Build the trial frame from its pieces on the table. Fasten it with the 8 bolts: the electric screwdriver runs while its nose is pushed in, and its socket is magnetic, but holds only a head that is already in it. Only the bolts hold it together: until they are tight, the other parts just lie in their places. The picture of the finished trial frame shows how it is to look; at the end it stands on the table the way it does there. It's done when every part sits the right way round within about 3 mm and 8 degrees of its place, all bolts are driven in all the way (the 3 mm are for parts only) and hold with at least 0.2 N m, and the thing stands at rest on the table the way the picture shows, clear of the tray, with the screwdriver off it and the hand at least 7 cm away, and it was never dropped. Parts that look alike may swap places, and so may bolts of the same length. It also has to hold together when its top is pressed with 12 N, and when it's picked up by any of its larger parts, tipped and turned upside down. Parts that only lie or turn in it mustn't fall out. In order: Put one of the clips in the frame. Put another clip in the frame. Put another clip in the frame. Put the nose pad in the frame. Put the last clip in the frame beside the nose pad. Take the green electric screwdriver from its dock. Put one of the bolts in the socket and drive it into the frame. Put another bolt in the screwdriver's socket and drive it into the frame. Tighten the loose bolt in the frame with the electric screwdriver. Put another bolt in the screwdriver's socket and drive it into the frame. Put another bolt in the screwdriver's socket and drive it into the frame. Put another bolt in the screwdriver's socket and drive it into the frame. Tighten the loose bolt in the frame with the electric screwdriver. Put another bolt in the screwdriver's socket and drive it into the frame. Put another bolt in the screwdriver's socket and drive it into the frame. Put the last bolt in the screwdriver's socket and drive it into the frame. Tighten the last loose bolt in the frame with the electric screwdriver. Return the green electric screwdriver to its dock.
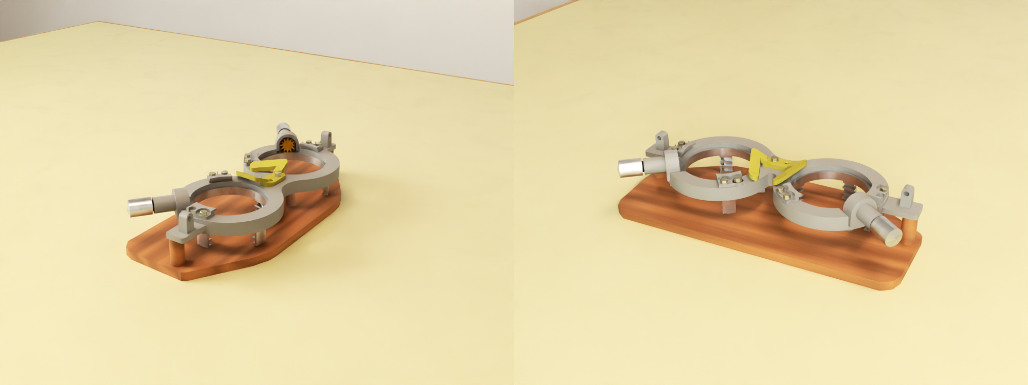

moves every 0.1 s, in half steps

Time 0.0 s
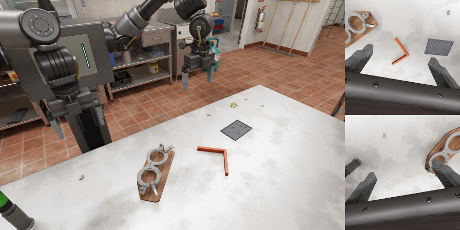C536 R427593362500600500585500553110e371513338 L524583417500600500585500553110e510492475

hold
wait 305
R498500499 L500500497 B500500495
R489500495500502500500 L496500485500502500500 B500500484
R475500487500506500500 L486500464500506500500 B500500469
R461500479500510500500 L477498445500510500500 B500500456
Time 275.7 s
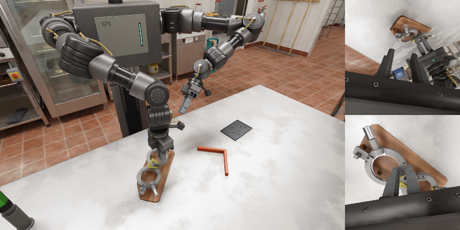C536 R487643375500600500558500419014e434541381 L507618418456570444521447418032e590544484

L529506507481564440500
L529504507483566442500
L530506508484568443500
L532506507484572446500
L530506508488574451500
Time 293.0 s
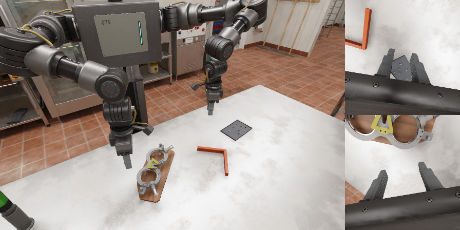C536 R456627359499600499516500401062e404533367 L542624427500600500506500600032e581522462

R416464458500538500500
R420462457500536500500e423470489
R420464457500536500500e428458495
R419466458500538500500
R417466460500538500500
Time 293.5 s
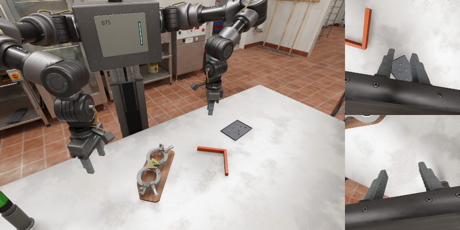C536 R434617347499600499480499402062e382524364 L542624428500600500506500600032e581522462

R417468460500536500500
R417468460500536500500
R416466458500536500500e438466510
R419464458500536500500
R420462460500538500500e449472514
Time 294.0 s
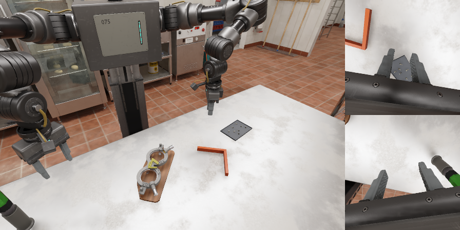C536 R414609337500600500452500412062e364518366 L542624427500600500506500600032e581522461

R417466460500538500500
R417466457500536500500
R416466455500536500500
R417468457500536500500
R423474460500534500500
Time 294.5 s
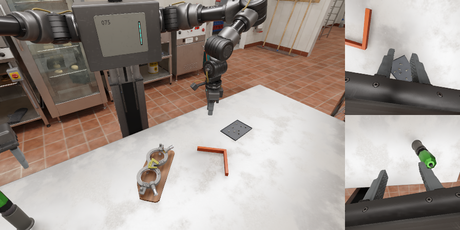C536 R389599324501600500422500437062e351514369 L542624427500600500506500600032e581522462

R433480467500528500500
R448486475500522503500e492484506
R463492481498516501500
R480498488500510500500
R492502494
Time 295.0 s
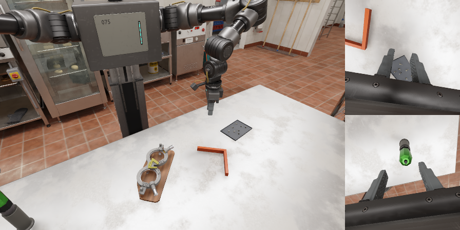C536 R378596319501600500413501450062e348513371 L542624428500600500506500600032e581522461

hold
hold
hold
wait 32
R498502501500502500500
R498506501500510500500
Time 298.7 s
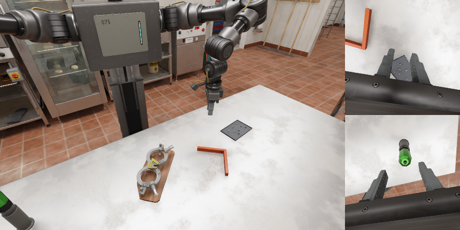C536 R378597319500600500413500451062e348513371 L542624427500600500506500600032e581522461

R497510500500518500500e500502500
R496522498500530500500
R494532499500538500500
R494544499500538500500
R494550499498532501500
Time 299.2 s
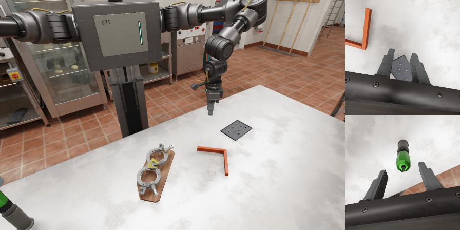C536 R377605318500600500402500480062e348518370 L542624427500600500506500600032e581522462

R496550498498518501500
R497550500500508500500
R500552500
R498552501
R498546501
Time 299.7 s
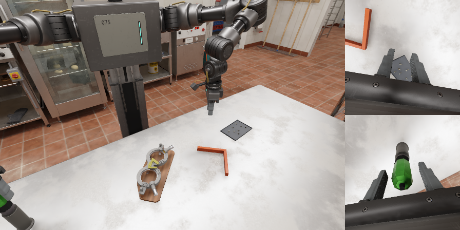C536 R376619318500600500401500486062e348526368 L542624427500600500506500600032e581522462

R500538500
R502526499
R501514502500500500460
R501506502500500500460
R500502500500500500460
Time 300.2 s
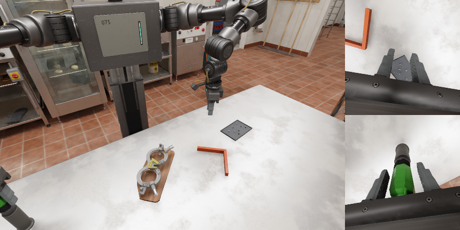C536 R376625318500600500401500486048e349530368 L542624427500600500506500600032e581522462

R500500500500500500460
R500500500500500500460
hold
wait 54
R500496500 L501500502500498500493
R500490500 L506500501500492500500
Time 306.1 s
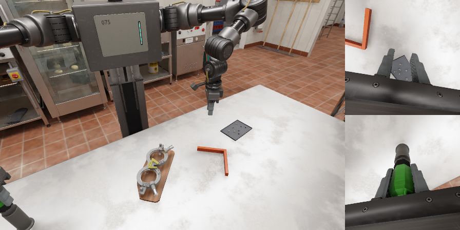C536 R376625318500600501401500486033e349530368 L542624428500600500505500600032e581522462

R500478500 L513500503500482500500
R501460502 L524504506500468500493
R500444503 L533506509500452500500e518522532
R501430502e494456508 L543506508500436500493
R501420502 L553504511500424500500
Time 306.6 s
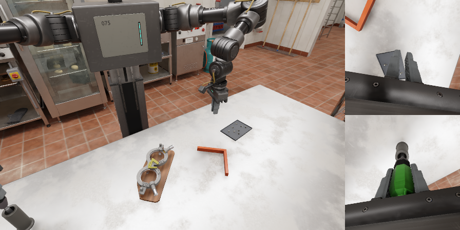C536 R376613318500600500401500486033e348524369 L549625429500600500468500595011e584526468

R503418503 L557504510500418500500
R508424509500498500500 L560508513500414500500
R521436519 L561506511500414500500
R536452530500496500500e503460510 L560506513499414498500
R551468543500494500500 L559508511499414498500
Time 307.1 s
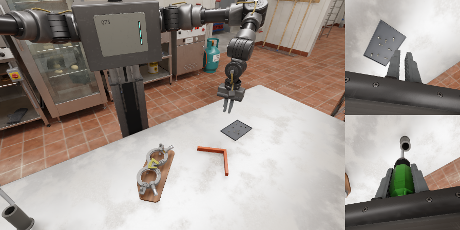C536 R380596322500600500401500484033e347512371 L565627431500600500410500543011e589529480

R564482556500494500500e505474506 L557508512500416500500
R572492565500492500500 L557506510500418500500
R575496568500492500500e520478499 L552504509500424500500
R577498568502492499500e530476499 L543504508500436500500
R579498570502492499500 L532504507499452498500
